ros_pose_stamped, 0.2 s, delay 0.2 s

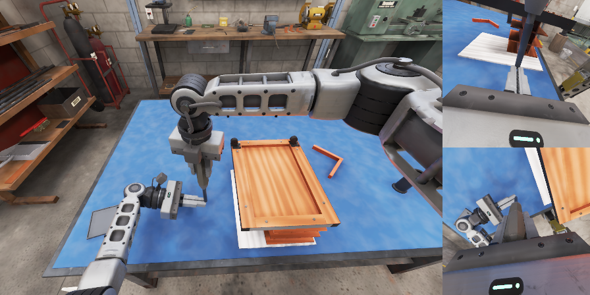R 401 51 1003, -2 -1 -100, -21 -98 1, 29. L 401 61 834, 0 -98 -21, -100 0 0, 2. Base. Head 0 45. Camera 122 0 1366, 71 0 -71, 0 -100 0
right_pose: {position: {x: 0.4007, y: 0.0512, z: 1.0029}, orientation: {x: 0.994, y: -0.107, z: -0.008, w: 0.003}}
right_gripper: {position: 0.0288}
left_pose: {position: {x: 0.4007, y: 0.0615, z: 0.8336}, orientation: {x: 0.552, y: -0.549, z: 0.443, w: 0.445}}
left_gripper: {position: 0.0022}
base: {forward: 0.0000, left: 0.0000, turn_left: 0.000}
head: {pan: -0.001, tilt: 0.785}

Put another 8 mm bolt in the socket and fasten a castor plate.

right_pose: {position: {x: 0.3997, y: 0.0511, z: 1.0077}, orientation: {x: 0.994, y: -0.108, z: -0.006, w: 0.001}}
right_gripper: {position: 0.0000}
left_pose: {position: {x: 0.4008, y: 0.0612, z: 0.8363}, orientation: {x: 0.549, y: -0.547, z: 0.446, w: 0.447}}
left_gripper: {position: 0.0028}
head: {pan: -0.003, tilt: 0.785}
